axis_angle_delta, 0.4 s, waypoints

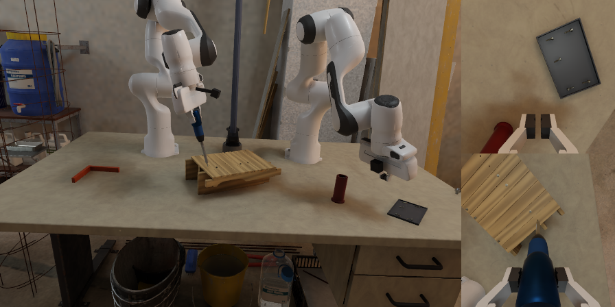R 468 -142 283, 5 27 -96, 97 -26 -2, 37. L 525 522 119, -15 27 -95, 90 43 -2, 6. Camera 1473 -35 515, -94 2 -33, 0 100 5

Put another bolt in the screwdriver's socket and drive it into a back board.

right position: 0.0 0.0 0.1; rotation: 0.88 0.45 0.16 0.3; gripper: 2.7
left position: -0.1 4.9 -3.1; rotation: -0.28 -0.07 -0.96 32.2; gripper: 0.8
